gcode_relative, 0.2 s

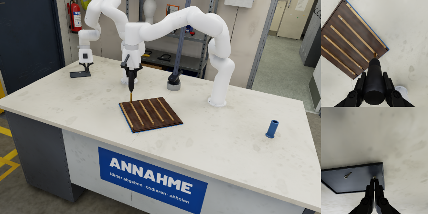R 98 -672 39, 24 17 -96, -56 83 1, 2. L 363 -162 219, 1 1 -100, -1 -100 -1, 35. Camera 1533 415 805, -81 -26 -52, -35 93 7

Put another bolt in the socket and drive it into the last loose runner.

T1 G91 G1 X5.8 Y7.3 Z21.6 A-0.4 B-0.4 C4.0 S0.0
T2 G91 G1 X-1.1 Y1.7 Z-3.0 A0.0 B0.0 C0.0 S0.0
